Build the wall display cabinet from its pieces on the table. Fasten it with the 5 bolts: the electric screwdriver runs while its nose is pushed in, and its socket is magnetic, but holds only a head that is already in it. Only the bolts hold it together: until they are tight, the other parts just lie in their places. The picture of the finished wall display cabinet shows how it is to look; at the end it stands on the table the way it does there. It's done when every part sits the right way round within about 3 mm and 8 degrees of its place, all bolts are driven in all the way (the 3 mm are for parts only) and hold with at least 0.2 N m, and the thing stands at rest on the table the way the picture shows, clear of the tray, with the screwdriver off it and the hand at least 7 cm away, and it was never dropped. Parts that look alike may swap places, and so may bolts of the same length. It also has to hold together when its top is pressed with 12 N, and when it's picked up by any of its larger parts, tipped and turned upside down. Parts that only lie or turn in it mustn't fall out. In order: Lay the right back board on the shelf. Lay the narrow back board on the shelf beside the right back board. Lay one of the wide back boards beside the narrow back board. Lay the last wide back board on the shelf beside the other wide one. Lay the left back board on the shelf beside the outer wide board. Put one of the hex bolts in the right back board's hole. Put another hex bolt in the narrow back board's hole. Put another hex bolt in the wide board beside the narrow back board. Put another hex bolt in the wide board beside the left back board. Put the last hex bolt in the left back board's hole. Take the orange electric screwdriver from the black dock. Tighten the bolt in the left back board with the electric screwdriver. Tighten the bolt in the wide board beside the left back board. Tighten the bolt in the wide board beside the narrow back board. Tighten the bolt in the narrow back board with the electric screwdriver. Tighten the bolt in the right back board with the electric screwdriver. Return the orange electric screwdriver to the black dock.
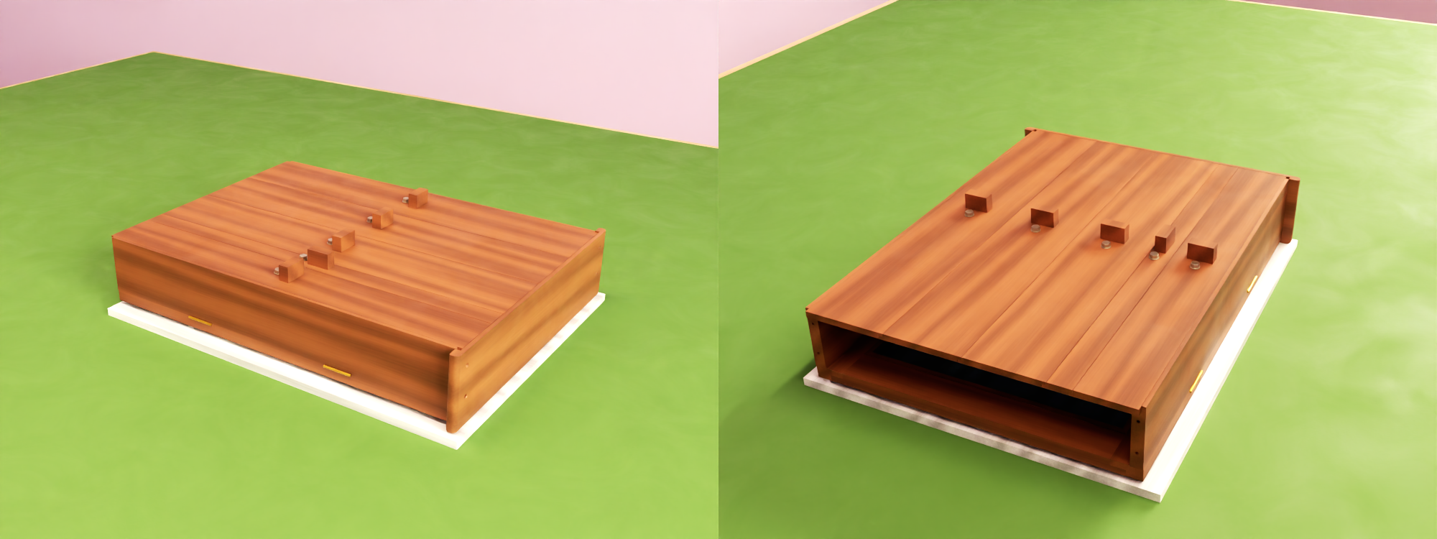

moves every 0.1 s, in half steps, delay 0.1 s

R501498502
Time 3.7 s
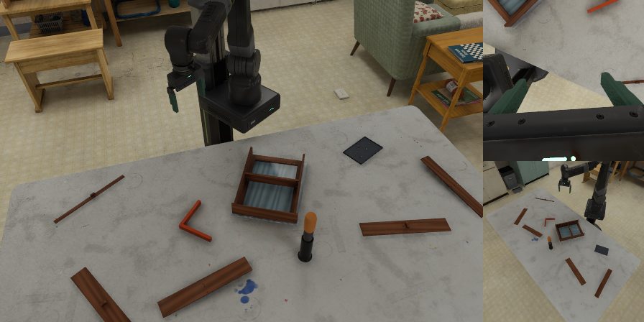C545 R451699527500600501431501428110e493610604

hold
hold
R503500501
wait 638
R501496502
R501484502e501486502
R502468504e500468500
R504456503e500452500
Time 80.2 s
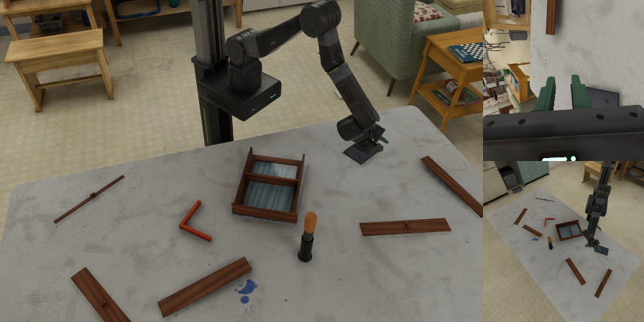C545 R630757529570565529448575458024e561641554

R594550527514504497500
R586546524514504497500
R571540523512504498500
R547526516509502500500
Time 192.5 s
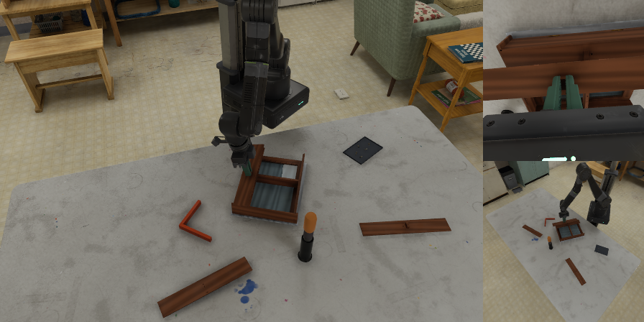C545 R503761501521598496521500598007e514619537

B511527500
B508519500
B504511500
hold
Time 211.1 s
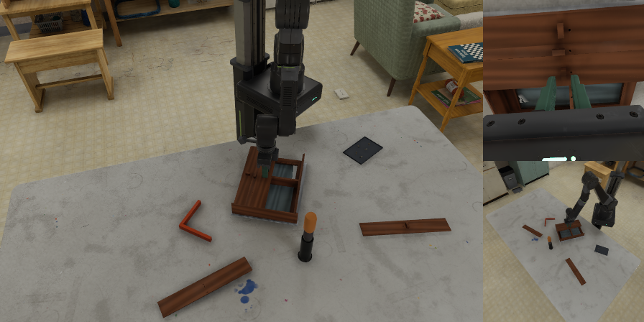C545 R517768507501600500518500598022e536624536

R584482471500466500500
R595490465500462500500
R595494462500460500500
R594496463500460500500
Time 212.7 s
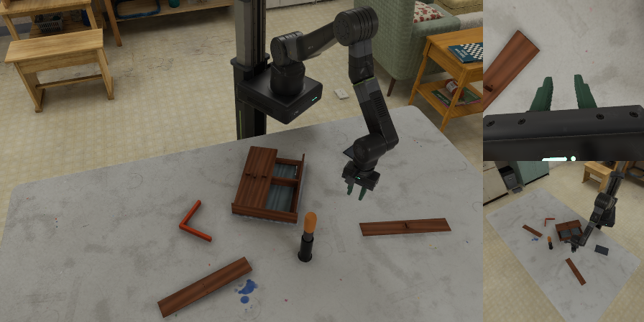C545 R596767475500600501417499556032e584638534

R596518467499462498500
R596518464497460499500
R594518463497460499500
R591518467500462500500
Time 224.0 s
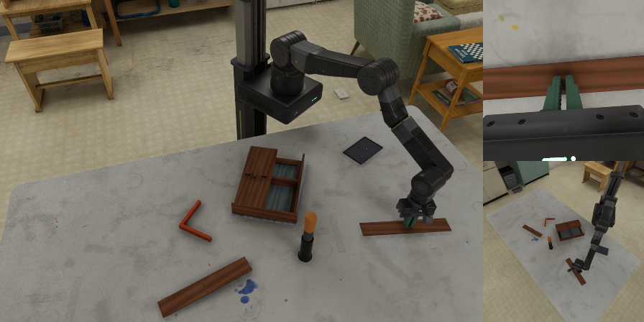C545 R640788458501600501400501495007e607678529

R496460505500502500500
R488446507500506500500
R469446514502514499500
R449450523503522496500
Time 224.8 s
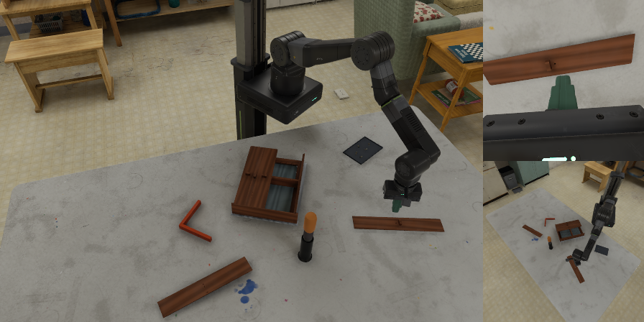C545 R624772465505600503402504520000e597654531

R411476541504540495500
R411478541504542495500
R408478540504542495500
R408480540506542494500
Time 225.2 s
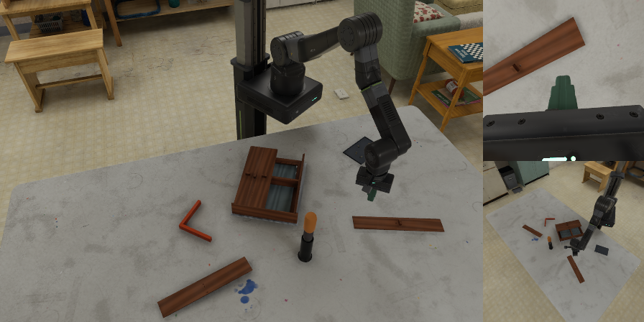C545 R604767473510599504413507549000e585640533

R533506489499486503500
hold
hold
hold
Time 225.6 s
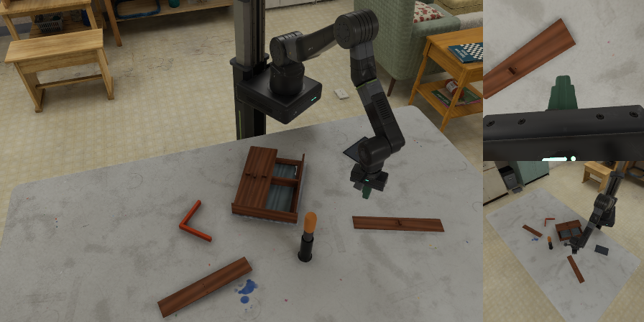C545 R604767474510599504415506552000e585640533

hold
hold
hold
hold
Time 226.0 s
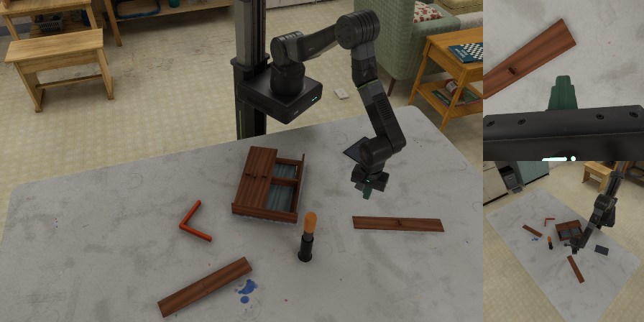C545 R603767474510599504414507551000e585639533

hold
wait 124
R501498502499498498514
R510498497498494501507
R525500491499490503519
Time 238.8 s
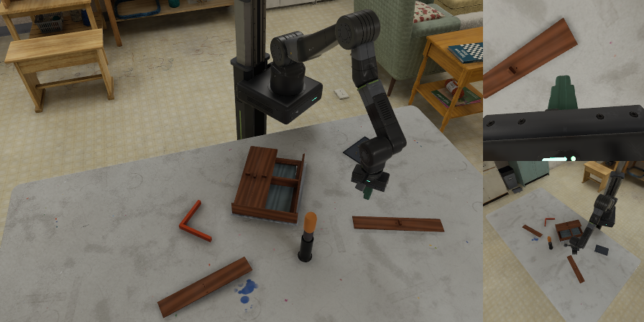C545 R604767474510599504414507551000e585639533

R550506482497480504500
R568512475496468505532
R580518471494462506500
R584526471494462506500
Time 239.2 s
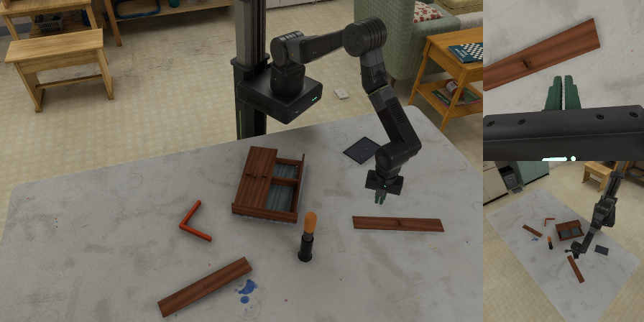C545 R616769469506600503406505533014e591645533

R578530472497466506500
R568532475496470505500
R548524483495480503500
R527514492496490502500
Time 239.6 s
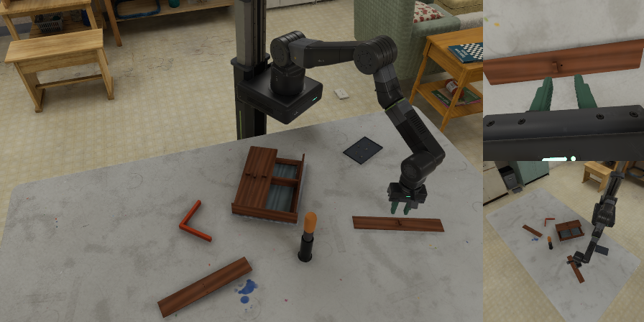C545 R632776463501600501400501509032e601660531

R511504499498494501500
R503500501500498500500
hold
R498498501
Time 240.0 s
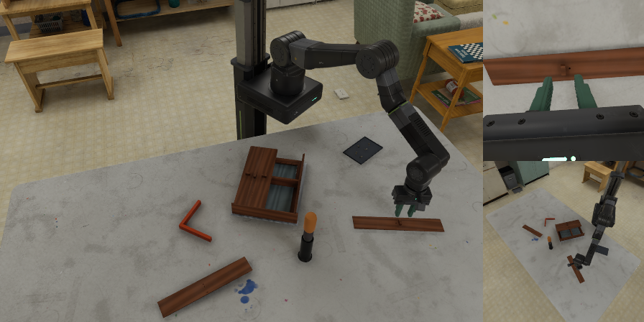C545 R634777462500600501400500506032e604664531

hold
hold
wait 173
R499506503
R500522500
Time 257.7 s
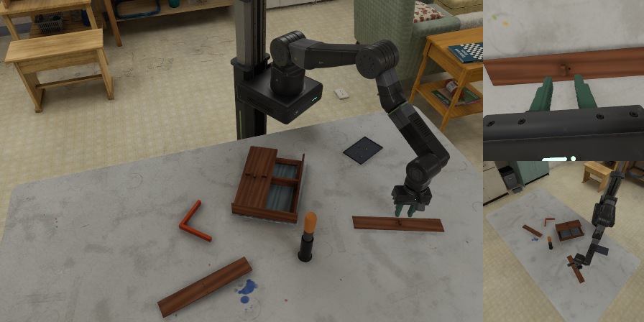C545 R634777462501600501400501506032e604664531

R502536499
R500546500
R500540500
R498528501498502501500
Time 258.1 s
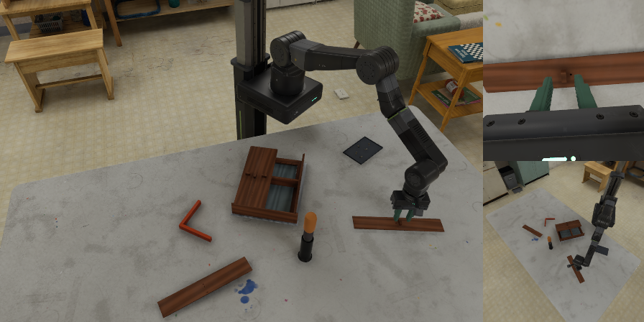C545 R634783461501600501400500506032e605669529

R498512501
R499504503500500500500
hold
hold
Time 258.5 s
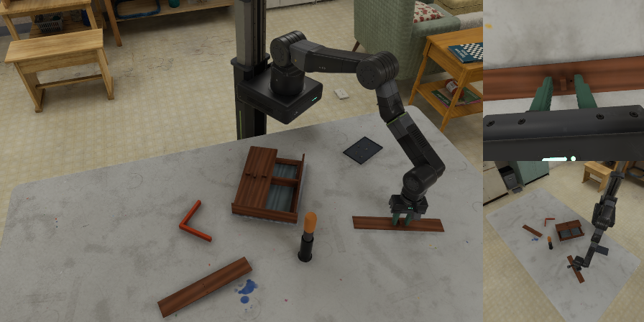C545 R634788461500600500400500507032e605673529

R499498503500500500468
hold
hold
hold
hold
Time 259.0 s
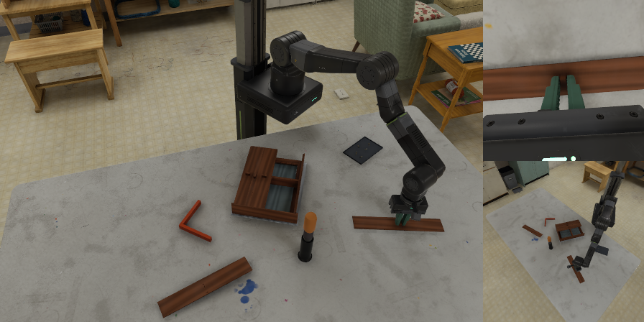C545 R634788461500600501400500507011e605673529

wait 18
R499492503
R499484503
R497470504
R493454504500502500500
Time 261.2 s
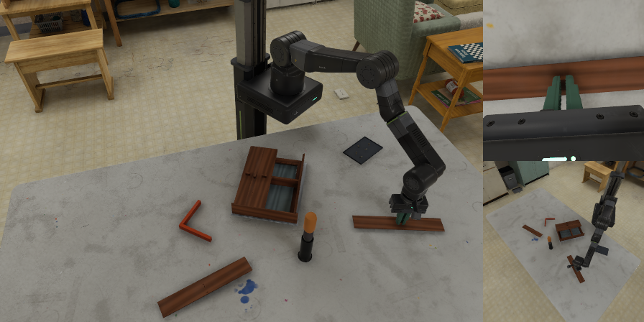C545 R634787461500600500400500507007e605671529

R478444510502510499500
R459448520504518498500
R440454528503526496500
R421460536503534494500
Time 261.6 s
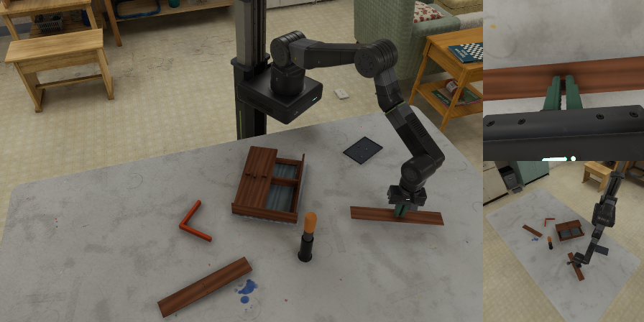C545 R629777463501600501401501514007e601661531

R408466540505540493500
R405470542506542494500
R406474541504542495500
R406476541504542495500
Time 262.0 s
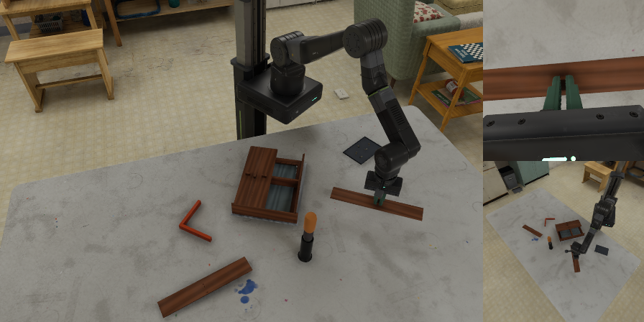C545 R611769471507600503409505542007e590644532

R405476540504542495500
R407478539504542495500
R407480539504542495500
R406484541504544495500
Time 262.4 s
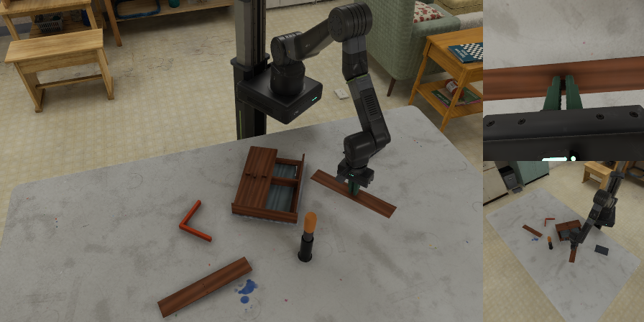C545 R590765480512599503427507568007e577633535

R405486542504546495500
R403488543505546497500
R402490541505546497500
R402490541504546495500
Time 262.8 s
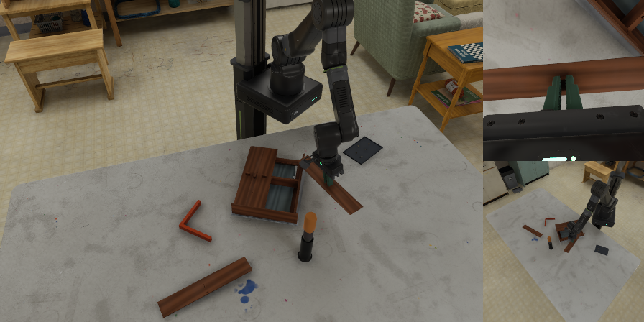C545 R569762488516599501455506589007e563625537

R403492543504546495500
R403496543505546497500
R405500540504544498500
R409504538504542498500
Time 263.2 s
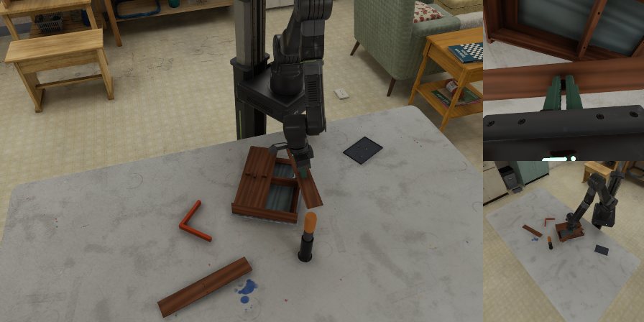C545 R548761497520598498490504599007e549620540

R423510535504536498500
R442516527504528498500
R464518517503518501500
R483516507501508502500
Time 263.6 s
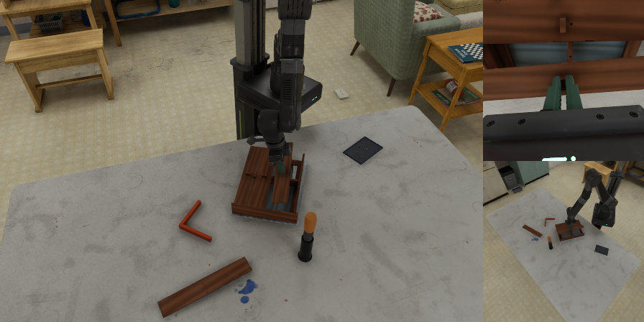C545 R532762503521598495515502599007e537620540

R496510502
hold
hold
hold
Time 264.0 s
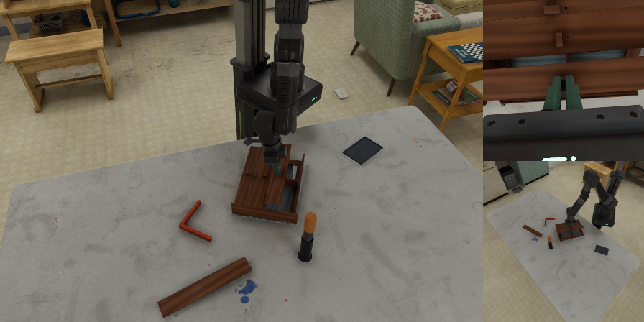C545 R529766505520598495521501598007e535622538

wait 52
R501500502
R501510502
R500520500500502500500
R498526501
R499524503499502498500
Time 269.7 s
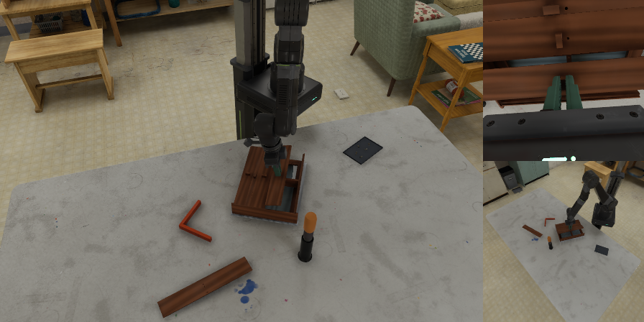C545 R529767505520598495521501598007e535624537

R501516502
R499508503500500500500
R498504501
R496502502
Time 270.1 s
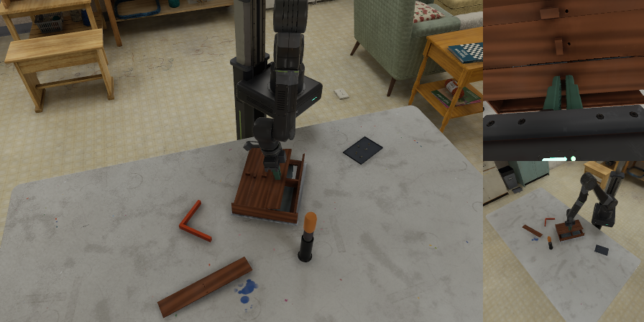C545 R528772504521598495522501598007e534627534

R496502502501500502500
R498502501501500506500
R501502502502500512500
R501504502502500517500
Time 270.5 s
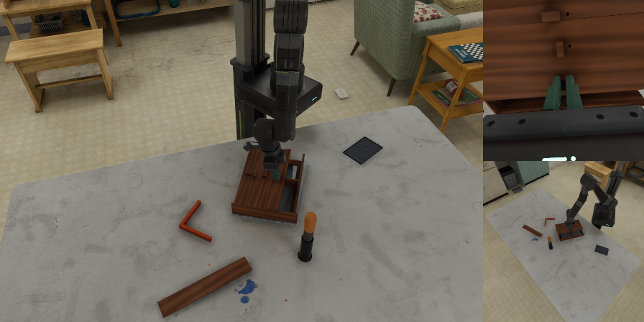C545 R528773504519598496522500598007e535627533

R501504502503500519500
R501504502503500519500
R501504502503500514500
R501504502503500510500
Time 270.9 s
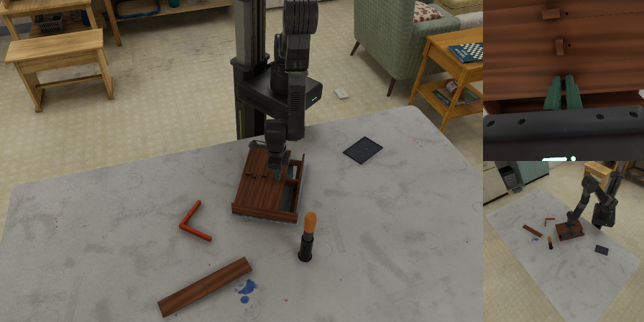C545 R528773504505600499522500598007e542628532

hold
hold
hold
hold
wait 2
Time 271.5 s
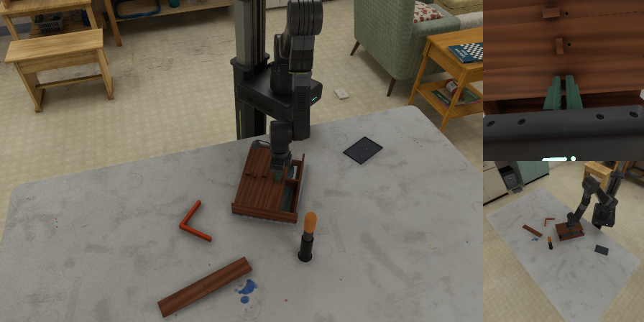C545 R528774504501600500522500598007e544628532

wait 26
R501500502
R501500502498500501515
hold
hold
hold
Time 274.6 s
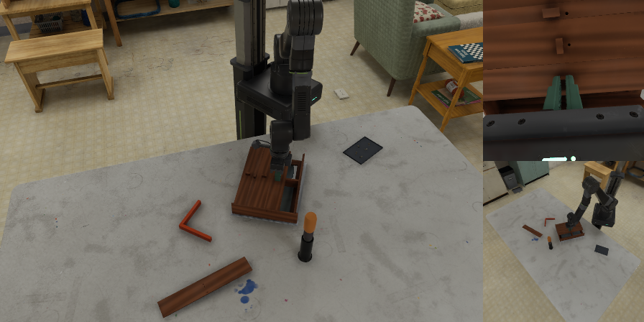C545 R528774504500600499522501598007e544628532

hold
hold
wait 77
R499494503500500500505
R501486502
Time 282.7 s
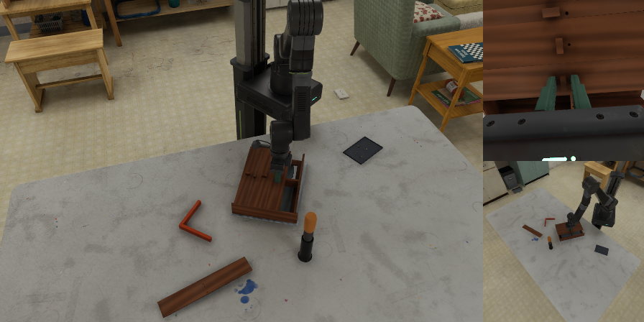C545 R528774504500600499522501598022e544628532

R498474496499498498500
R490460485498496496497
R478452468496494493500
R467460447492490486500
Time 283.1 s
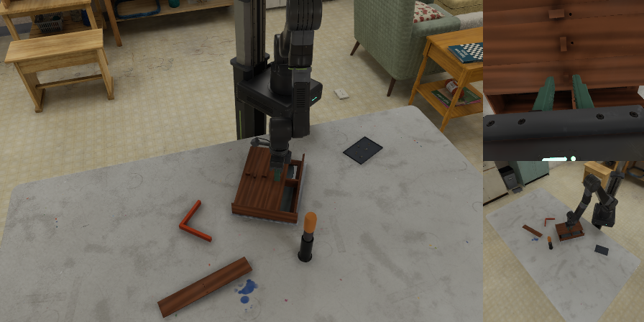C545 R528770503501600499521501598027e543625535

R457472425486486483500
R450484416483484482500
R448490412479482482500
R446494409474480482500
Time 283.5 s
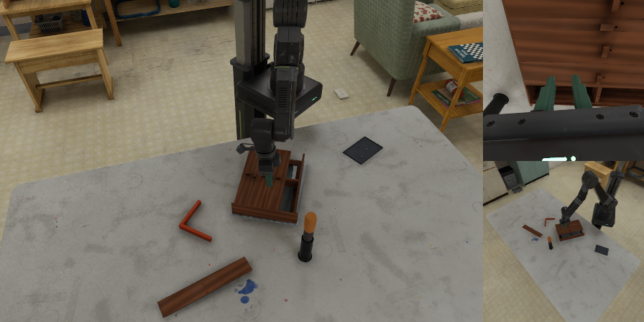C545 R519762487514599491512508599024e533625536

R445496407469478485500
R444498405464478488500
R443502403459480488500
R443506403457480491500
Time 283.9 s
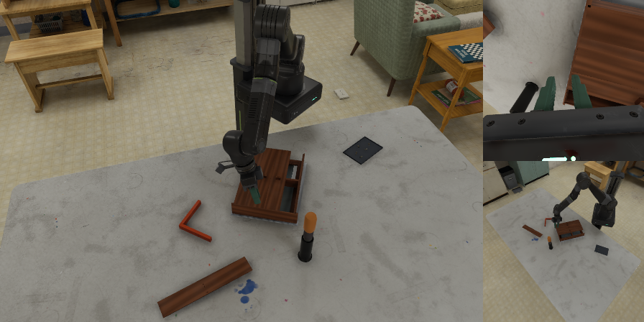C545 R507762466528592473498529596024e519633532

R444508405455480497500
R445512407451482502500
R444516410450484504500
R446520413450486509500
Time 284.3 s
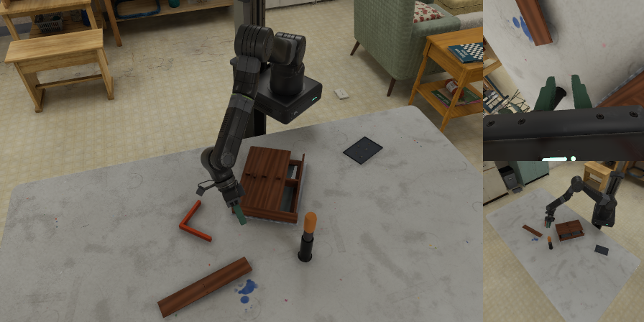C545 R494764445537578449486559579024e506647527

R452526424453488510500
R464532442464492508500
R478532464476496506500
R491524484488498504500
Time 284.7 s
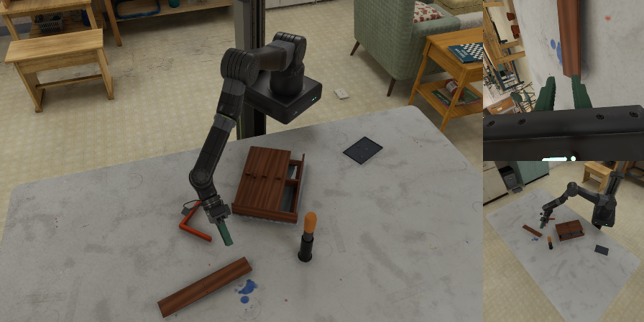C545 R483770428539560430475580555024e496664523

R501514497
R504506503
hold
hold
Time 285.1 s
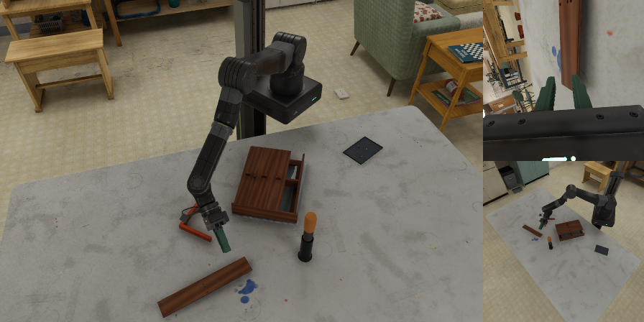C545 R482773426538557427473582550024e495669522

hold
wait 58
R504508498
R507520492
R512532484
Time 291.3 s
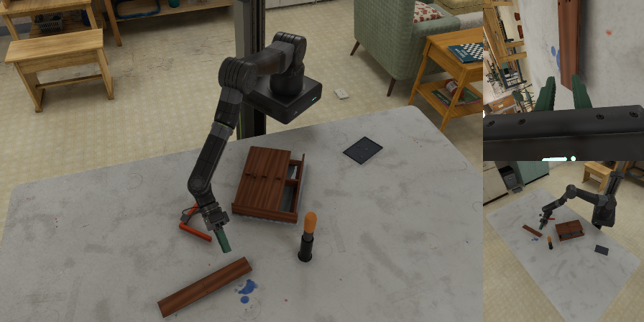C545 R483774426538557427473582551024e495670521

R515540481
R516536480
R514526479
R511514483
